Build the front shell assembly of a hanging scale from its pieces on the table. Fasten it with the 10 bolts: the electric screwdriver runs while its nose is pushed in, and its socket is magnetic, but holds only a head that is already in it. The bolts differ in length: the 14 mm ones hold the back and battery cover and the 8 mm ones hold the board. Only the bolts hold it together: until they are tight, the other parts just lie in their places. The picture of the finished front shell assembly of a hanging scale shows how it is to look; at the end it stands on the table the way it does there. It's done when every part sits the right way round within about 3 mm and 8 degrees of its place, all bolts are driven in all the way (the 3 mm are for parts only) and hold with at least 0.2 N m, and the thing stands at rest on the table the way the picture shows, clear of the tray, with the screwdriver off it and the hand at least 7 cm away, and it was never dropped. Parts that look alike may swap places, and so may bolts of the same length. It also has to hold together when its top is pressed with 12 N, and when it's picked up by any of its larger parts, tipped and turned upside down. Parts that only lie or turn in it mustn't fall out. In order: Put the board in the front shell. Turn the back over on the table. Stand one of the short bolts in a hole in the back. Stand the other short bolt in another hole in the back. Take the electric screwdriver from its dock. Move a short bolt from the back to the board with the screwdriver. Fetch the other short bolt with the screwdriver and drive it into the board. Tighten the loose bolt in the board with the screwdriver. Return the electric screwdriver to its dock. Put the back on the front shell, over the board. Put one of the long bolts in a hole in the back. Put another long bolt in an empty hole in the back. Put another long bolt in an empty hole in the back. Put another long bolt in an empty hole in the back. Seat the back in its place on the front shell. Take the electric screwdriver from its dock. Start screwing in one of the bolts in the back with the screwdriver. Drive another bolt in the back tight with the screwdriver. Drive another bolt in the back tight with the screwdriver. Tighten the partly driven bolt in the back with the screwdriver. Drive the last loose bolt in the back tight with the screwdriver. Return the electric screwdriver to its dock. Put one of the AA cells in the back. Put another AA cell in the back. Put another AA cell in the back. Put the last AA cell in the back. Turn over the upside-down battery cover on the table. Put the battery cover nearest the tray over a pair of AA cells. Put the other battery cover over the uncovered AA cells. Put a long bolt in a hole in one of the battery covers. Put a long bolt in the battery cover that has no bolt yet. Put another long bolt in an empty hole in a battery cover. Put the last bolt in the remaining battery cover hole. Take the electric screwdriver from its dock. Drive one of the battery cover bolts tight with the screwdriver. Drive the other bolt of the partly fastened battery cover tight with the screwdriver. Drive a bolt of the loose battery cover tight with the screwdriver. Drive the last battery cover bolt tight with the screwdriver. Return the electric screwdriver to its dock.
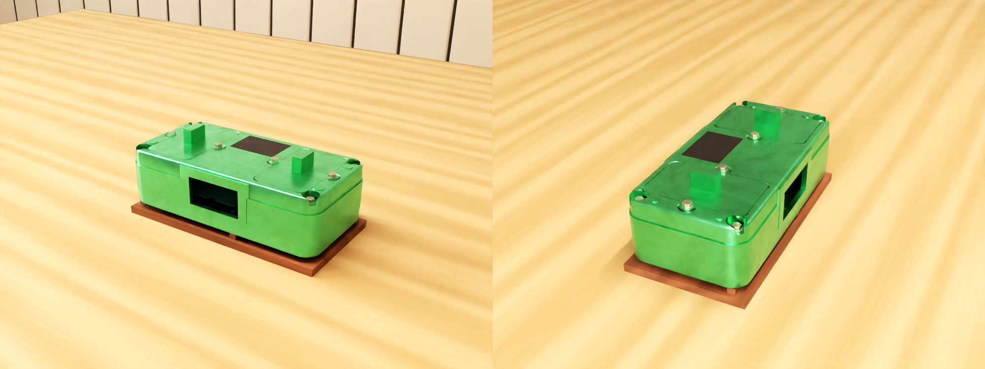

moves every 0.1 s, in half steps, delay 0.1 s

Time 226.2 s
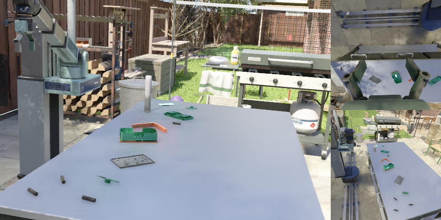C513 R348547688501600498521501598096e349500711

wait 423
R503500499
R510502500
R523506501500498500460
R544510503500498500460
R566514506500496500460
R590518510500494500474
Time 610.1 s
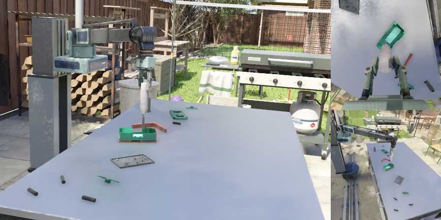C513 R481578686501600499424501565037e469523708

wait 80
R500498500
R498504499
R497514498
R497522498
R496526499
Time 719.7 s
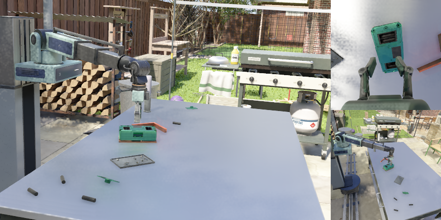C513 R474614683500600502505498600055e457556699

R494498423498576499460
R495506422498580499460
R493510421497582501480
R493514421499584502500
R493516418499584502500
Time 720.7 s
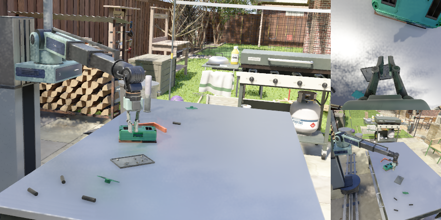C513 R472618650502600500594498534012e455558669

R493520421500584500500
R492520422500584500500
R493522421500582500500
R495522422499582502500
R493524421499584502500
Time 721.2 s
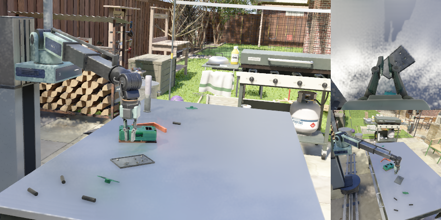C513 R471623633502600500597498474012e455562654

R493524421499584502500
R494524423499582502500
R495520429499574502500
R495518436500566500500
R496514449500554500500
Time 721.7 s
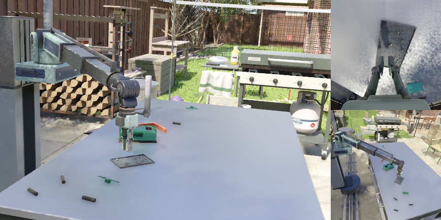C513 R470627617501600499567499425012e455567638

R498512460500542500500
R497508472500530500500
R497506479500522500500
R497504483500516500500
hold
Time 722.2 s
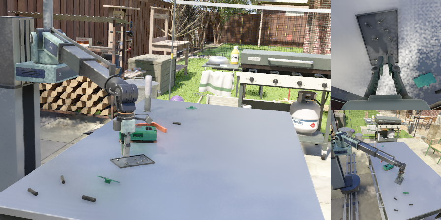C513 R469630609501600499544499410012e455569630

R499502494500506500500
R499500497
hold
hold
hold
hold
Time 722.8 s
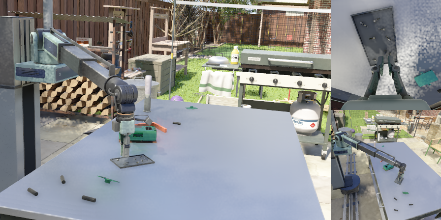C513 R469630608501600499541499409012e455569629

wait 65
R503502502
R509504504500504500500
R518510510500508500500
R525514512499512502500
R525518512499512502500
R522520510498510499500
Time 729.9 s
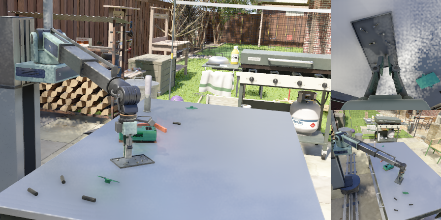C513 R472631610501600499537499407012e457571630

R514520507498506499500
R508520503
R502520501
R500518500
R500514500
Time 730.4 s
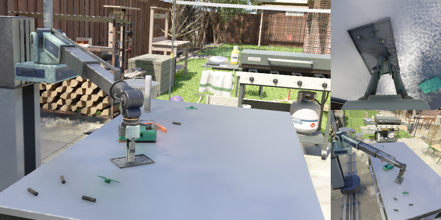C513 R474636611501600498533498406012e460574631

R500510500
hold
hold
R500502500
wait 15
R500502500500500500488
hold
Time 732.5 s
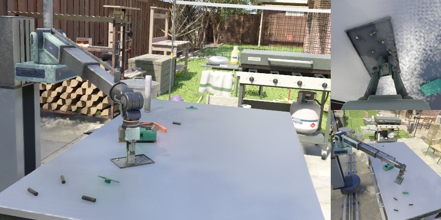C513 R474637611501600498533498406012e460576631

hold
hold
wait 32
R500494500
R500484500
R501470503501500498500
